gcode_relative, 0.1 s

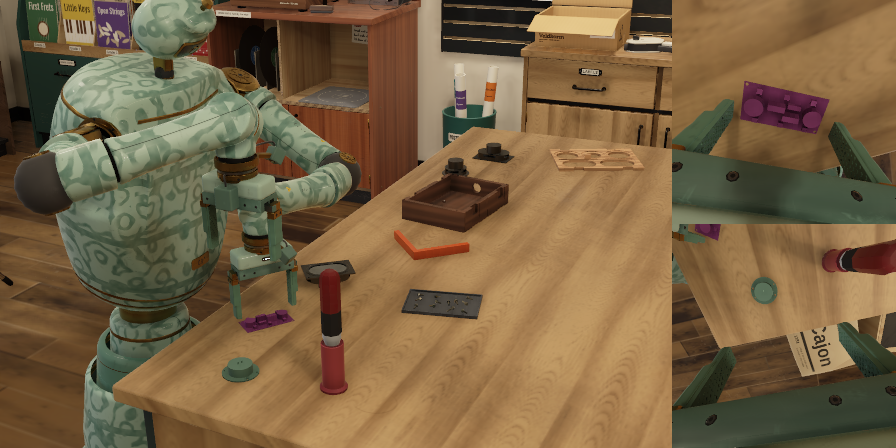R 471 -280 259, 1 0 -100, 100 0 1, 110. L 367 -79 38, 0 0 -100, -57 -82 0, 102. Base. Camera 1284 -1417 855, -45 81 -38, 88 48 -3

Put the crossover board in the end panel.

T2 G91 G1 X0.3 Y0.1 Z-1.4
